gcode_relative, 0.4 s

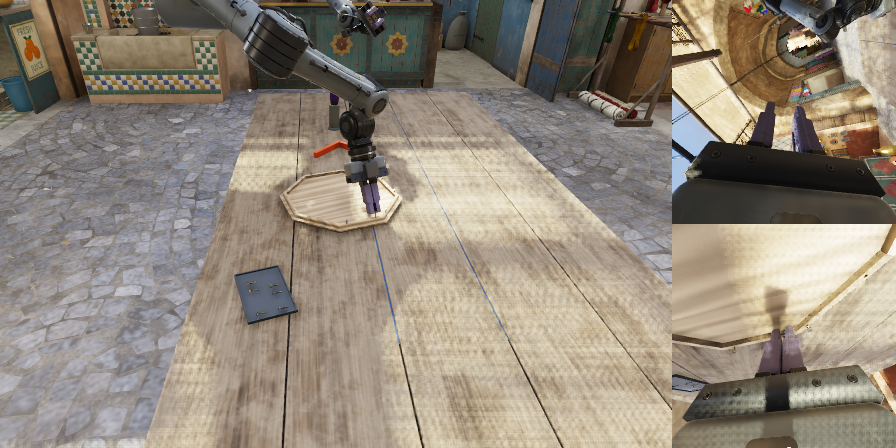R 481 -306 37, 27 -36 -89, 86 50 6, 6. L 426 166 411, 20 -96 21, 61 -5 -79, 27. Base. Camera 537 -1257 595, -13 83 -54, 99 16 1

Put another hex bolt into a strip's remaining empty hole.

T1 G91 G1 X0.2 Y0.1 Z-1.7 A0.0 B0.0 C0.0 S0.2
